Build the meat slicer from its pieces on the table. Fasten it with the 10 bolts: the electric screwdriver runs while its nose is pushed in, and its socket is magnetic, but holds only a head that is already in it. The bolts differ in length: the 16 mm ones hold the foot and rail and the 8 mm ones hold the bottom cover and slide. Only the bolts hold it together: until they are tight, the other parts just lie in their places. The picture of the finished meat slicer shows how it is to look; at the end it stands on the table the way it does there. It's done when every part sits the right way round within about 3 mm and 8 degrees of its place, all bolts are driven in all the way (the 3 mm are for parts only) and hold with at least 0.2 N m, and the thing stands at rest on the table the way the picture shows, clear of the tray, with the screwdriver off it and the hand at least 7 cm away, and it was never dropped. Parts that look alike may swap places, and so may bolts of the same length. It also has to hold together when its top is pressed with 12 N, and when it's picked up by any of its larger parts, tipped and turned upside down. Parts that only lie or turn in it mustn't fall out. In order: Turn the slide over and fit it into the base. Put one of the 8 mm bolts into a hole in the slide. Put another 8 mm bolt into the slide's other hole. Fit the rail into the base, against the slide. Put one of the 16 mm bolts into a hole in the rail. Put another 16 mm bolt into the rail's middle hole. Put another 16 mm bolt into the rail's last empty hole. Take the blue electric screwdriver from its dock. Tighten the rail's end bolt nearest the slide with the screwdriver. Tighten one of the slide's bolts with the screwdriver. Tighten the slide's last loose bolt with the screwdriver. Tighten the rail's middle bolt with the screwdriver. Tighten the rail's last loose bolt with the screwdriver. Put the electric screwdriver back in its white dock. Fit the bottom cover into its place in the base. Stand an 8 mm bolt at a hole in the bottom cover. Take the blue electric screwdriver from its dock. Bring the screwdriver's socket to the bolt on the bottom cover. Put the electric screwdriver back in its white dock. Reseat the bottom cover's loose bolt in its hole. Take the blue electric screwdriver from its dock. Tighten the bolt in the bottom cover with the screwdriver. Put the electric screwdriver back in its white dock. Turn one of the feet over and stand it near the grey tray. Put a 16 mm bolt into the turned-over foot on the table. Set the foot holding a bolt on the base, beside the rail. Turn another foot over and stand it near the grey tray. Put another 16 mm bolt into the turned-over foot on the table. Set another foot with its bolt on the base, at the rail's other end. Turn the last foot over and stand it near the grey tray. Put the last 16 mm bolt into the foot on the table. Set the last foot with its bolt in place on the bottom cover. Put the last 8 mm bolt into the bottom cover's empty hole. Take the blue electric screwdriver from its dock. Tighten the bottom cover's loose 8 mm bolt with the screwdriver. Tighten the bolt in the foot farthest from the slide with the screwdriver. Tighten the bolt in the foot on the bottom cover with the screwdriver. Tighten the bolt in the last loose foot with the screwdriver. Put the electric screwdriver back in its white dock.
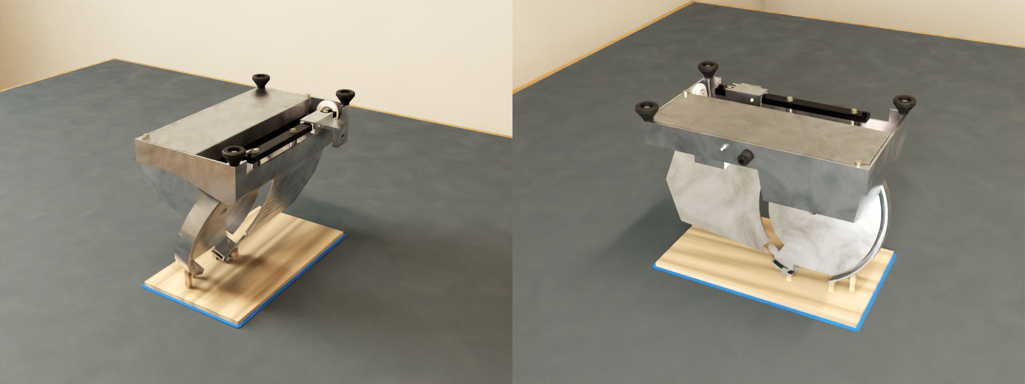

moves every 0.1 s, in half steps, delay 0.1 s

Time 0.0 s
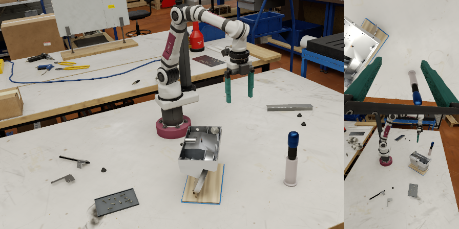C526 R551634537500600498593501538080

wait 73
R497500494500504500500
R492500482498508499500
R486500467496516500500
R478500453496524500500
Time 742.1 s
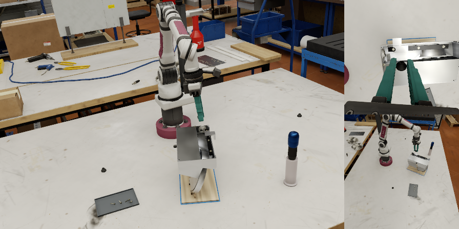C526 R510644525507600495485496401021

R390502485494530527500
R387506490497528526500
R387510497499528527500
R390516505501528528500
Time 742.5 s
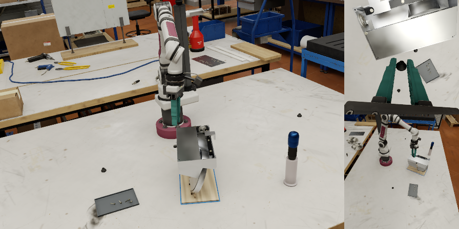C526 R486645523489599492465489407021

R394522514503528527500
R397530521507526524500
R401540523512524525500
R409550525515520522500
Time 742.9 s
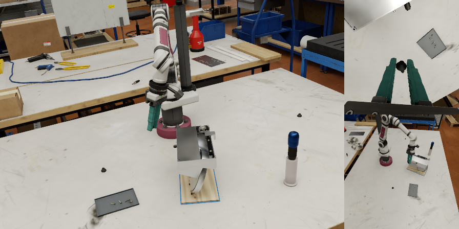C526 R462652527469595502449485415021

R419562526518518521500
R431572526520516518500
R444582522522512514500
R455588516522508510500
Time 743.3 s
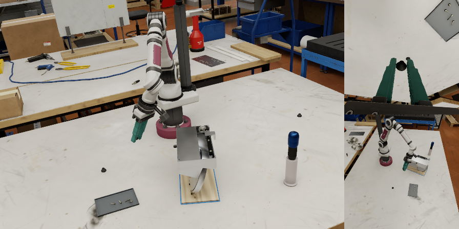C526 R447667532459589520441491420021

R467592507519504506500
R475592500517502502500
R483586498512502502500
R487578499506502501500
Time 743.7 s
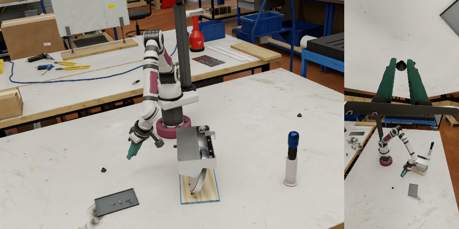C526 R442683533458585532439500421021

R490566501503500499500
R492554502
R494542503
R495532504
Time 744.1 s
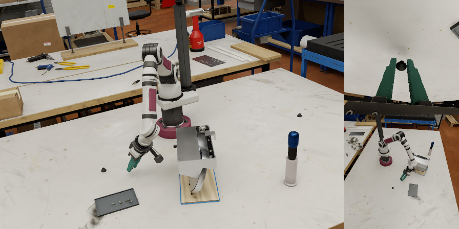C526 R439698534458584535439502421021

R498522504
R500512500
R500506500
hold
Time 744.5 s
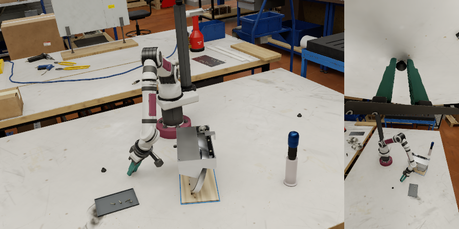C526 R439701534458584534439501421021

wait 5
R500502500500500500514
R500502500500500500511
hold
hold
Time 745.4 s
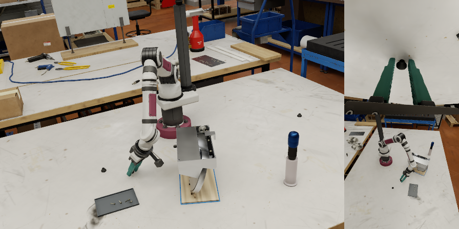C526 R439701534458584534439501421033

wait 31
R500498500
R503496499
R505490496
R508482493
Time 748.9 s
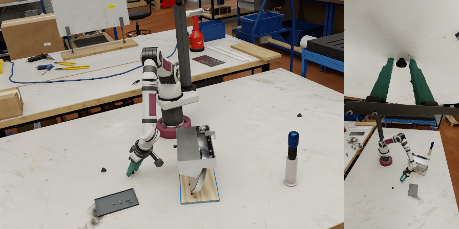C526 R439700534458584534439501421032

R508472493
R508464493499500497500
R507454495498502492500
R503448495493502487500
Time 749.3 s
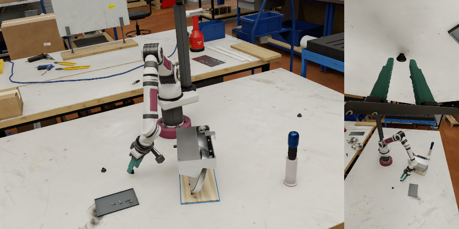C526 R441694532459585533439502421032

R500446496488502480500
R497450496487502474500
R497456496484502471500
R497464496483500468500
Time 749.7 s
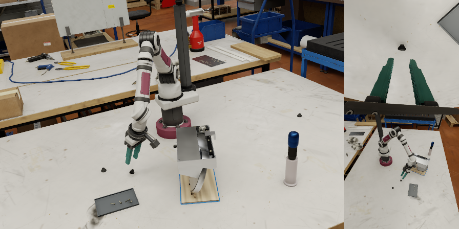C526 R441683531474593526438505422032

R496472500482498470500
R495480502481498469500
R495490504480498471500
R496500507480498471500
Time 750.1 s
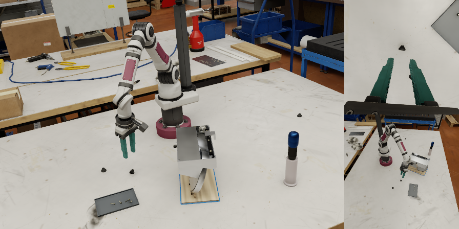C526 R441678531497599512440508420032

R494508511479500472500
R491514513476502473500
R489522517475502475500
R489530517475504479500
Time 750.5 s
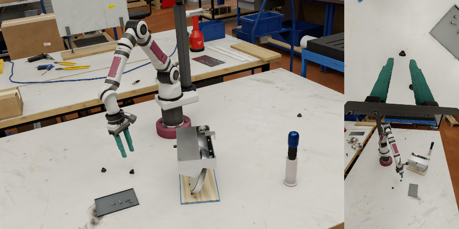C526 R440680533516599497442507419032

R488538514478506486500
R488544509482506490500
R493546505489504494500
R499542502495502497500
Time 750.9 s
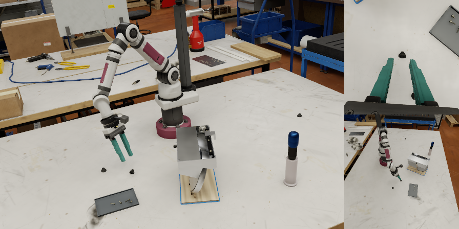C526 R437689536528594480439501421032

R503530499
R501518498
R501508498
hold
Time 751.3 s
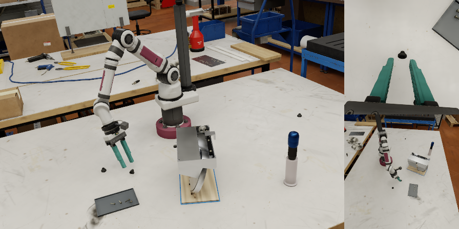C526 R437695536529593478439500421032

hold
hold
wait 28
R501502498
R504506497500502500500
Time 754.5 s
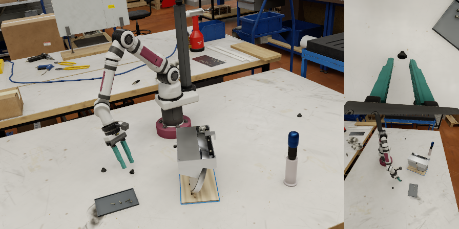C526 R438695536529593478439500421032

R505512496500504500500
R506516494500504500500
R507518492500504500500
R508520493
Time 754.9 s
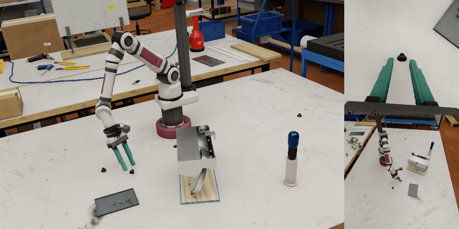C526 R439698535528593478437500422032

R507520495
R505516496
R502510496
R502506496
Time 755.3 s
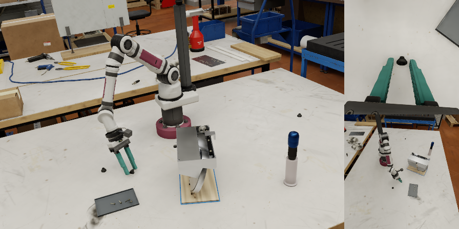C526 R440702534528593478436501423032

hold
hold
R500500500500502500468
hold
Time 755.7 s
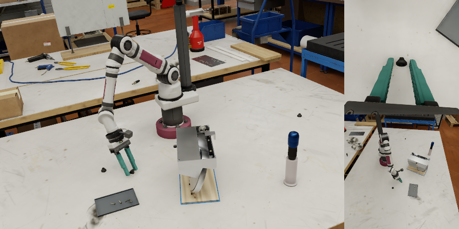C526 R440702533528593477436500423032

hold
hold
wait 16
R500498500
R500496500
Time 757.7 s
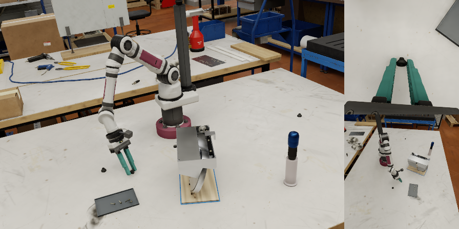C526 R440702533528593477436500423021

R502488501
R504476500500498500500
R509464496504496500500
R517452494511492501500
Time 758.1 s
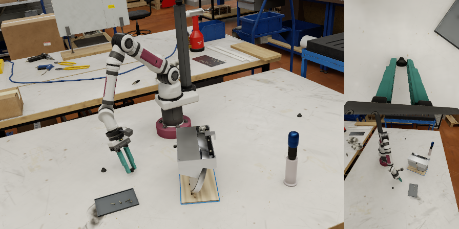C526 R441698533528594478436500423021

R525448491518488505500
R528452490522488510500
R524458493526488515500
R518466496529490518500
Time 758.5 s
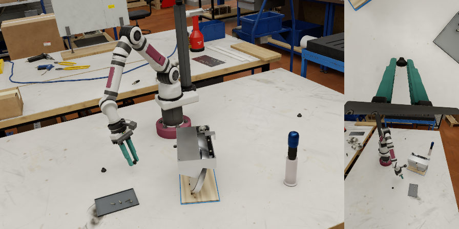C526 R445689532524597490441506419021

R510474499529494523500
R502482501525496525500
R496488503524498527500
R492494502522500530500
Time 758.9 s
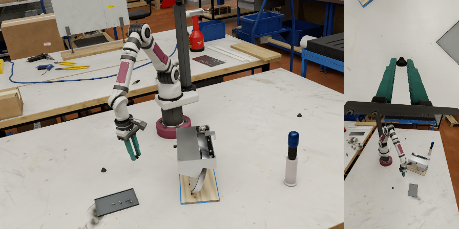C526 R447682532505599513444514418021

R491498504521502532500
R490502506519502531500
R488508505518500533500
R486512504516500534500
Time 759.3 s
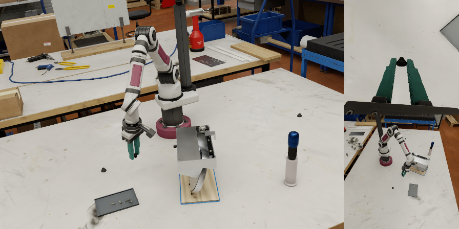C526 R445681532485595527440513421021

R487516502514500533500
R487522499514498533500
R487530499511498529500
R487538502508498523500
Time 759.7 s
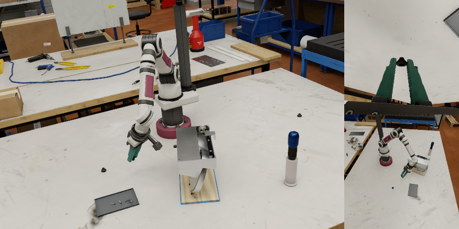C526 R442684533462585537438506422021

R488542505503498515500
R489546508501498507500
R491546509501500503500
R494538506
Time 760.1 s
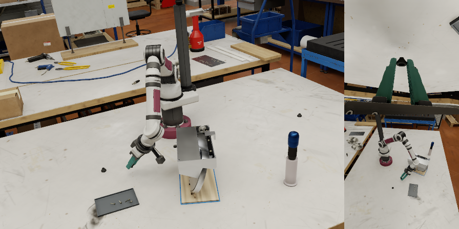C526 R439693534451578540438502421021

R496528503
R496518503
R499510502
R500506500
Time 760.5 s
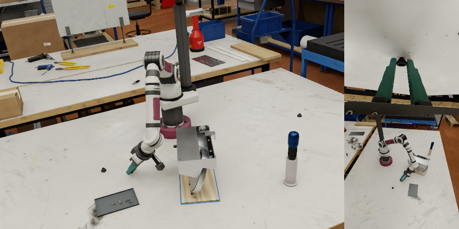C526 R438700535451578540438502421021

hold
R500502500
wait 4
R500502500500500500515
R500502500500500500511
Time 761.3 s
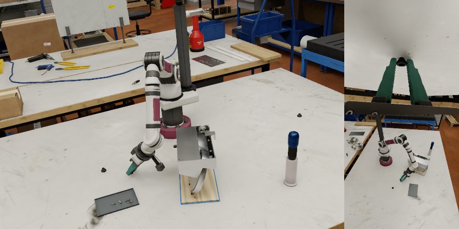C526 R438700535451578540438501421021

hold
hold
hold
hold
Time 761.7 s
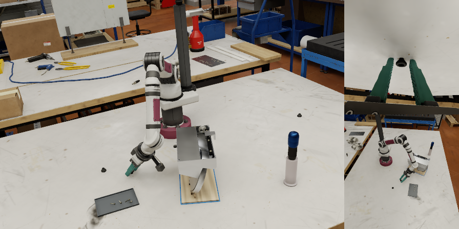C526 R438700535451578540438501421032

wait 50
R501498498
R503496499
R506492497
R507488495
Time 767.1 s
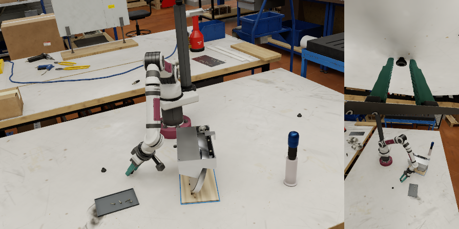C526 R439699534451578540438501422032

R509482491
R510474490
R508470482500500496500
R505472475499498490500
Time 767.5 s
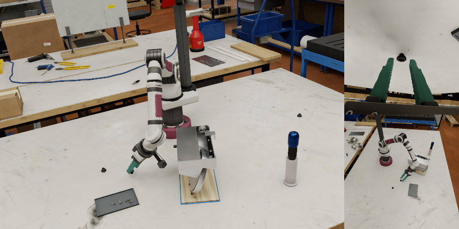C526 R441695532451578540438502421032

R500480463495498484500
R494490449494498478500
R491498438492496473500
R486502430490494469494
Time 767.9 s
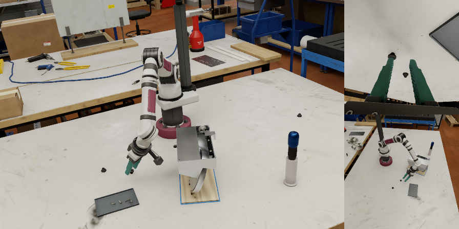C526 R440692523462585537440508420032

R483502427485490469500
R482498426482488470500
R477494426481486473500
R473490428479486477500
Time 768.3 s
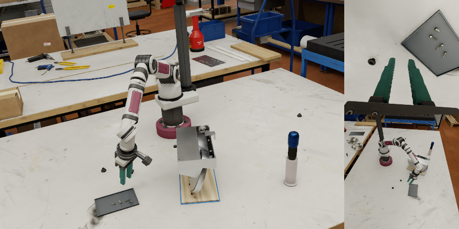C526 R436692505483595524450513414026

R472488432476484478500
R470488435475484479500
R473496446478486486500
R479508456481488489500
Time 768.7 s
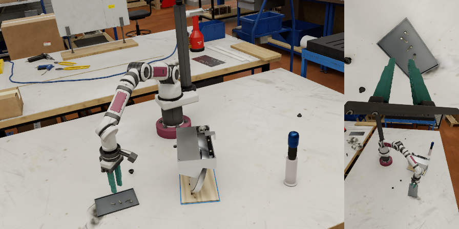C526 R431690492495600508461505408026

R486520472488492493500
R493532484492494498500
R495532493
R497522496
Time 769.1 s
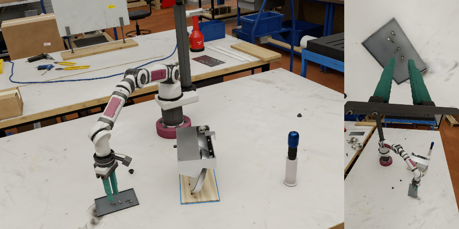C526 R429695488498600502465501406026

R500512500
R500504500
hold
hold
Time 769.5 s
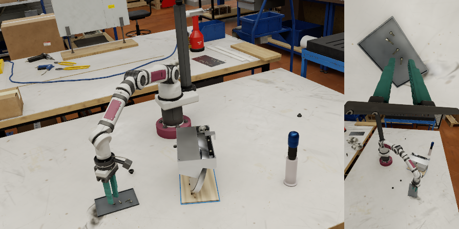C526 R428697488498600501465501406026

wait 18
R500502500
R500504500
R500506500500502500484
R500510500
R500514500498502499500
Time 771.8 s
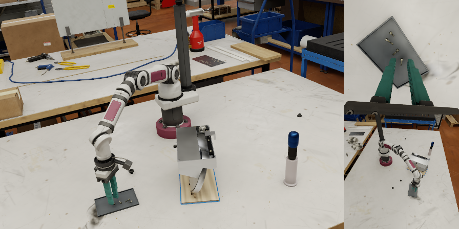C526 R428698488498600501464501407016

R500516500
R500516500
R500514500
R500510500
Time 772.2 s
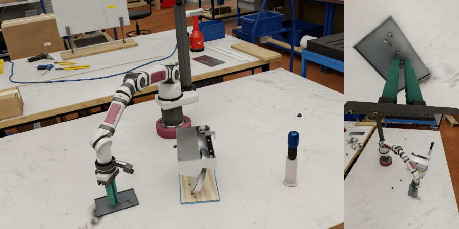C526 R429702488499600501464500407010

R500506500
R501504498
hold
hold
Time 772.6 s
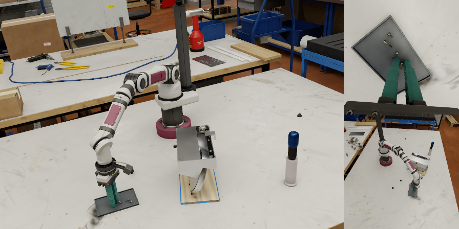C526 R429702488499600501464500407010

R500502500500502500490
hold
hold
hold
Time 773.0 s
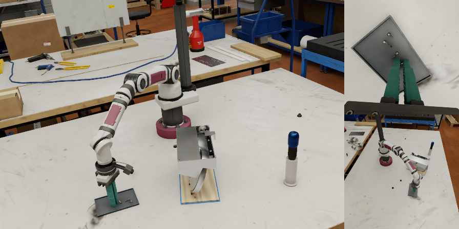C526 R429702488499600501463500407006

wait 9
R500500500
R500494500
R497484501500498500500
R493474505500496500500
R481470517500492500500
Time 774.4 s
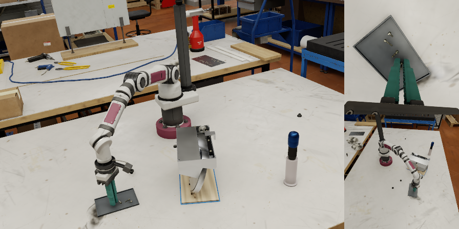C526 R428700488499600501464500407006

R467470530500486500500
R452478546502480501500
R439488560503474499500
R436492570503470499500
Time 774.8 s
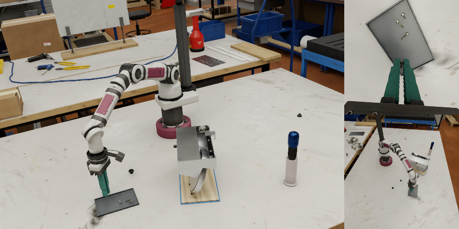C526 R420695495498600500476500403006

R438496575502468501500
R447504571502472501500
R457512561502476501500
R471522541502484501500
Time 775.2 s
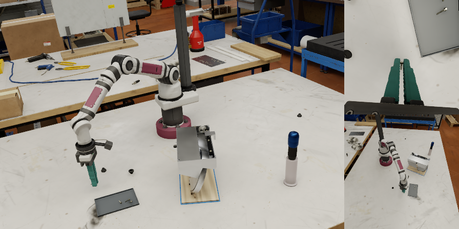C526 R406695511499600500499500400006

R484530525502490501500
R493532512
R498528504
R500522500
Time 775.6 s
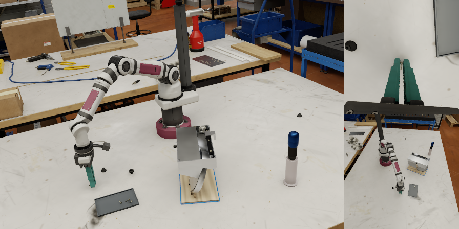C526 R404701515499600500504500400006

R500512500
R500506500
R500504500
hold
hold
